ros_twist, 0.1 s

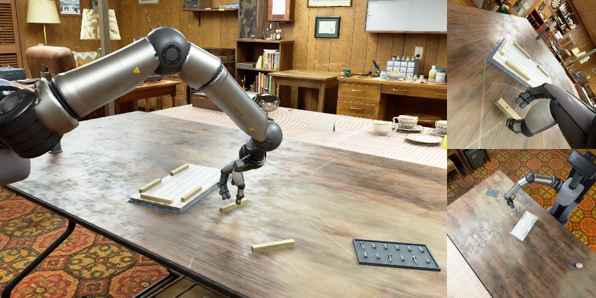R 493 -302 30, 0 0 -100, 19 98 0, 30, tips 13 18 104, 20 61 105, 5 61 105, -8 34 56. Base. Camera -300 -896 438, 76 59 -27, 62 -78 1

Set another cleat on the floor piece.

twist: {linear: {x: -0.006, y: 0.001, z: -0.041}, angular: {x: 0.00, y: 0.00, z: 0.06}}
gripper: {position: 0.030}
thumb: {thumb_x: 0.000, thumb_y: 0.000, thumb_z: 0.000}
index: {index_x: 0.000, index_y: 0.000, index_z: 0.000}
middle: {middle_x: 0.000, middle_y: 0.000, middle_z: 0.000}
ring: {ring_x: 0.000, ring_y: 0.000, ring_z: 0.000}
cmd_vel: {linear: {x: 0.000, y: 0.000}, angular: {z: 0.00}}
